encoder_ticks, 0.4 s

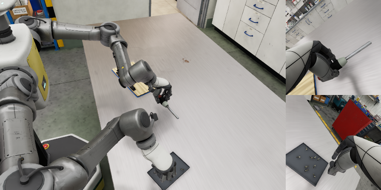R joints 31 96 -49 132 48 -85 115, 503 -518 86, 0 1 -100, 50 -87 -1, 0, tips 18 39 122, 19 63 124, 7 47 80, -11 43 71. L joints 84 13 -82 89 46 -90 106, 648 -151 68, 0 -1 -100, -98 -17 0, 22, tips 15 -31 134, 25 -70 135, 6 -69 135, -11 -69 131. Torso joints 600. Base. Camera 327 -848 794, 22 70 -67, 95 -30 0
2404,3135,1492,3547,2589,1080,3361,0,18,39,122,19,63,124,7,47,80,-11,43,71,2998,2190,1113,3065,2574,1019,3255,22,15,-31,134,25,-70,135,6,-69,135,-11,-69,131,600,0,0,2048

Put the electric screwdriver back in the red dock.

2404,3135,1492,3548,2589,1080,3361,0,17,39,122,18,62,124,7,47,80,-11,43,71,3014,2197,1134,3076,2590,1000,3246,7,15,-61,122,23,-51,128,6,-60,131,-11,-65,130,600,0,0,2048
